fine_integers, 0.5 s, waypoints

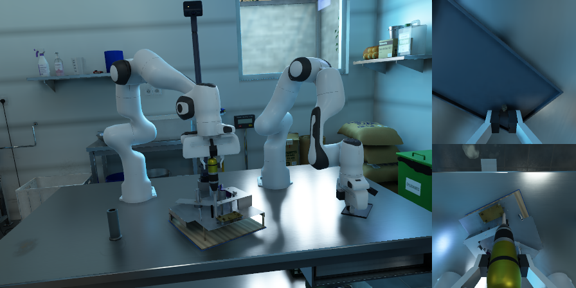R 547 -4 275, 6 1 -100, 0 -100 -1, 35. L 468 555 18, 0 0 -100, 100 -5 0, 11. Camera 1630 -83 572, -98 9 -20, 10 99 -6
54740,-357,27455,-31313,46,-927,3456,46776,55467,1846,22735,21672,-74,1078

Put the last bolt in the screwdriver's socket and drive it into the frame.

54756,-364,27554,-31333,45,-1023,2445,46747,54986,1997,22745,21658,-63,1078
